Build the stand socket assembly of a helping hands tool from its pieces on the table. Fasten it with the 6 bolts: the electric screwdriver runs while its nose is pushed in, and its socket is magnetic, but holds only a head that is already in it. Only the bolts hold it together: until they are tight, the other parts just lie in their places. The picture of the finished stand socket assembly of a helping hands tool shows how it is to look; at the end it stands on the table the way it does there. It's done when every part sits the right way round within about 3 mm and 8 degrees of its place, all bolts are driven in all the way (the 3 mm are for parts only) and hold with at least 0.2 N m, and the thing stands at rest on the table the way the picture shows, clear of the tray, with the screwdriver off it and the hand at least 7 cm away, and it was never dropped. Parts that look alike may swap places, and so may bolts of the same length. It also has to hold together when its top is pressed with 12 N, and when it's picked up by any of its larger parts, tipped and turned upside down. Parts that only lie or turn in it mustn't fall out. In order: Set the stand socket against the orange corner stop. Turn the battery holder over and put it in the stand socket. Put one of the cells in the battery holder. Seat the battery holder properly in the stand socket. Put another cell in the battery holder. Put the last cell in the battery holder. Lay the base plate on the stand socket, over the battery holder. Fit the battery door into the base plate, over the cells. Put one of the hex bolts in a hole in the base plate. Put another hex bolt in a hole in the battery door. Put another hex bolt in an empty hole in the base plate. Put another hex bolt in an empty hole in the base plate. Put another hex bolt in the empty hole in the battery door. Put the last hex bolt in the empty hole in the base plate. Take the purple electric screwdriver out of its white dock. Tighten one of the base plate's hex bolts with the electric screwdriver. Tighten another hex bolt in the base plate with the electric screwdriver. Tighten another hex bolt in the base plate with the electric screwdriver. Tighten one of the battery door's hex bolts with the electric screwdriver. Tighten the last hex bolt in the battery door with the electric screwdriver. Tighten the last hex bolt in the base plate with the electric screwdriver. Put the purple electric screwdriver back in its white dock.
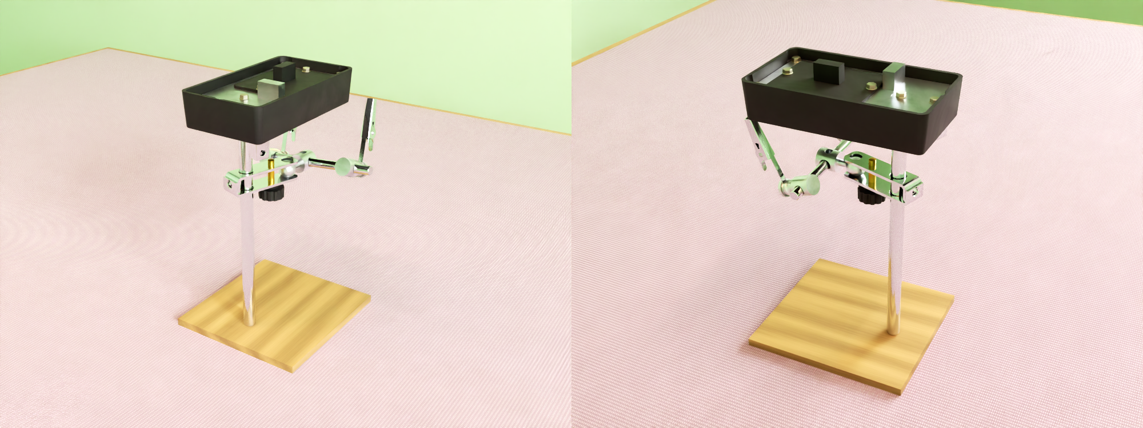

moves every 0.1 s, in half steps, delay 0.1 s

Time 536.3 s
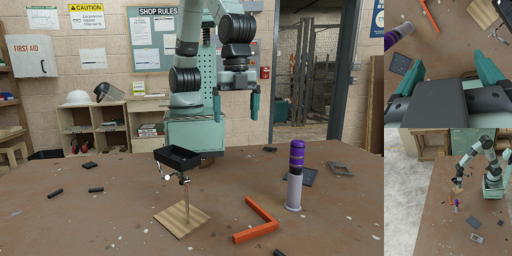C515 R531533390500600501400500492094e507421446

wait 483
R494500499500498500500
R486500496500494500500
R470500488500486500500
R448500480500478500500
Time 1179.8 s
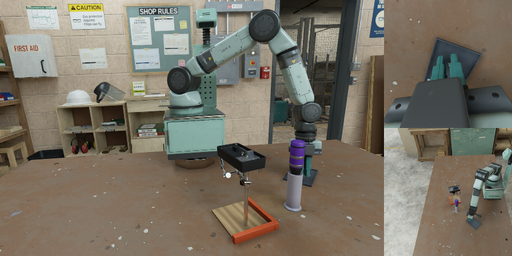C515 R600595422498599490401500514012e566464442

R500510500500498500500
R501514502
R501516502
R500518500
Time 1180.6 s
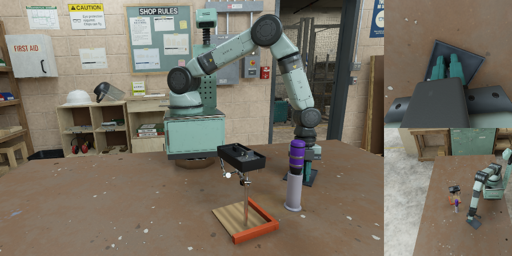C515 R600599422498599490401500513012e568468442

hold
hold
hold
hold
R500506500
R500508500
R500500500
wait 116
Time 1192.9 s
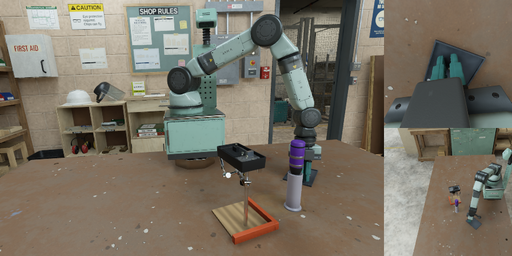C515 R600599422498599490401500513012e568468442

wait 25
R500500503
hold
hold
hold
hold
hold
hold
hold
hold
hold
hold
hold
hold
hold
hold
hold
R500500500500498500488
hold
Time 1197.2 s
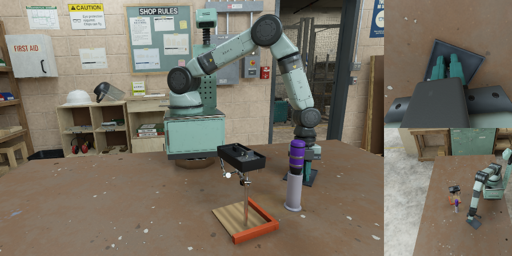C515 R600599422498599490401500513012e568468442

R500500500500500500500
hold
hold
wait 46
R500496500
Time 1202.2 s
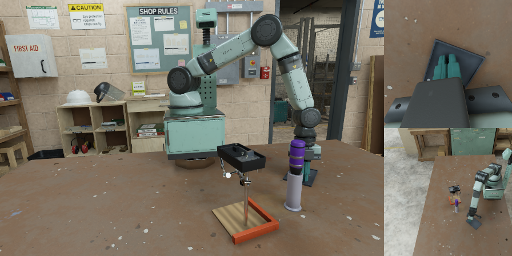C515 R600599422498599490401500513006e568468442

R500488500
R495474497500502503500
R488458494497504505500
R476442486495506509500
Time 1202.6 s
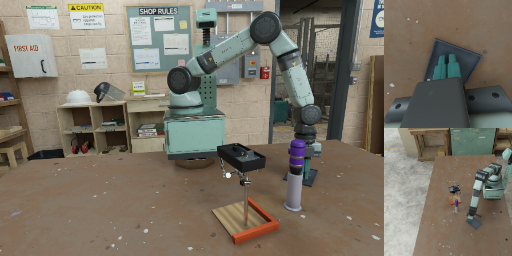C515 R599594421496599489401498514006e567463443

R468428479494508512500
R454418475495512517500
R445410473492514519500
R439412469489516522500
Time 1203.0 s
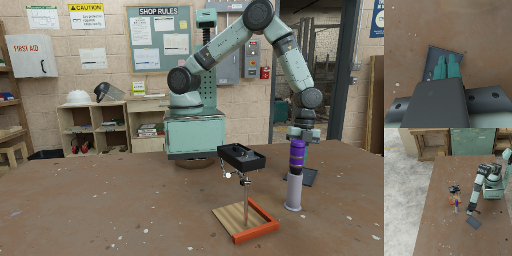C515 R590578417485598485403489522006e560452446

R437412466488516523500
R434414463487518526500
R436416462484518525500
R433420461483518527500e478472518
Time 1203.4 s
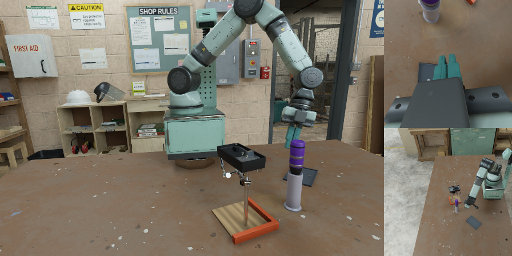C515 R578562410470593480409477534006e555444450

R426424459478520528500
R420428454475522530500
R413432452471524534500
R410446452466526535500
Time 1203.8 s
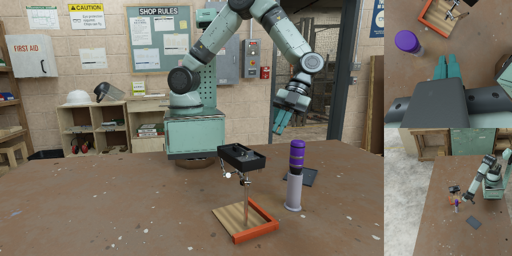C515 R560544400445579471423466554006e551438455

R408462453462526536500
R408478453458526537500
R415488455455524536500
R422496460451522534500
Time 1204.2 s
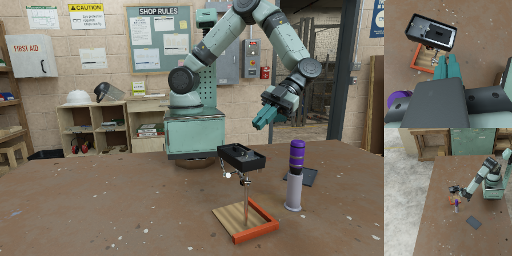C515 R541538390422552465444468576006e559445456

R430502467449520533500
R440510474453518530500
R450514479457514529500
R463516486465510523500
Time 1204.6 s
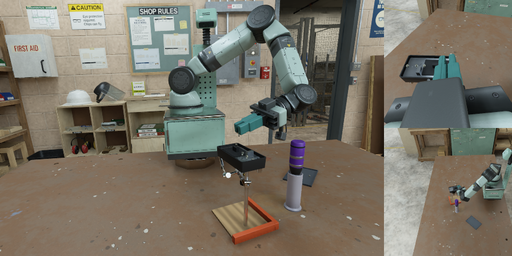C515 R529539385409521463460486591006e571463456

R474516490474508516500
R486514496485504510500
R494510499493502503500
hold
